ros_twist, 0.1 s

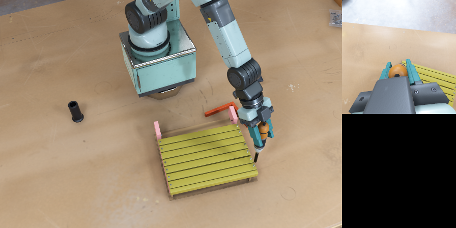R 558 164 246, 48 16 -86, 32 -95 0, 39. Camera 1105 -281 1219, -60 17 -78, 33 94 -5

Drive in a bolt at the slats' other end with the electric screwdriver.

twist: {linear: {x: 0.010, y: -0.009, z: -0.037}, angular: {x: 0.00, y: 0.00, z: 0.00}}
gripper: {position: 0.029}
